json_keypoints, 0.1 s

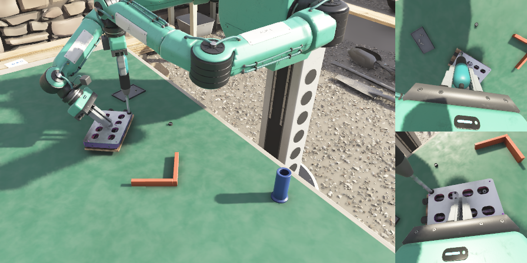R 642 -111 820, -53 46 -71, 65 76 0, 8. L 555 -131 984, -6 -5 -100, 35 93 -7, 33. Base. Camera 975 887 1527, -46 -66 -59, -82 57 0
{"right": {"points": [705.8, -165.8, 905.6, 633.0, -121.7, 819.9, 650.8, -100.7, 820.0]}, "left": {"points": [562.7, -124.3, 1104.0, 564.3, -106.0, 982.5, 545.7, -155.3, 986.3]}, "base": [0.0, 0.0, 0.000]}

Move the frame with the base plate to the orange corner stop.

{"right": {"points": [706.7, -164.2, 915.7, 635.7, -117.1, 830.6, 648.6, -101.8, 830.6]}, "left": {"points": [562.0, -123.1, 1110.1, 560.0, -119.1, 989.7, 552.7, -138.5, 991.0]}, "base": [-0.1, 0.1, 0.000]}
